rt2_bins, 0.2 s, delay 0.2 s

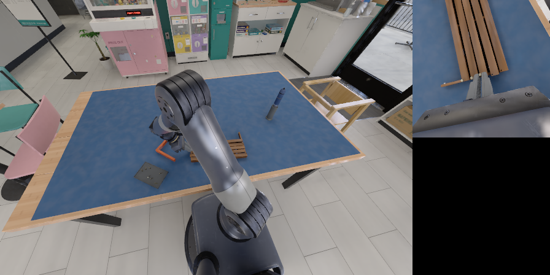R 429 148 43, -6 -48 -87, -100 10 1, 6. Base. Camera 13 139 687, 59 -12 -80, -20 -98 0

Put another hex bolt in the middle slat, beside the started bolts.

0 129 129 127 115 129 128 243 128 128 128
